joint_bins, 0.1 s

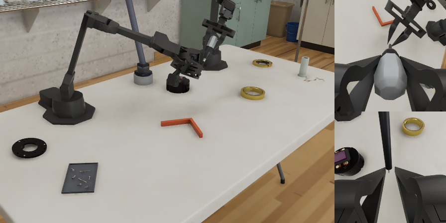R joints 46 21 89 43 46 109, 364 -13 135, -2 68 -73, 100 4 1, 16. L joints 43 7 84 27 64 -21, 357 83 253, 4 -59 -81, -84 -45 29, 33. Camera 1310 -1138 703, -63 63 -45, 70 71 2

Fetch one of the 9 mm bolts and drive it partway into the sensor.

127 127 129 128 129 128 70 128 128 128 128 128 128 111
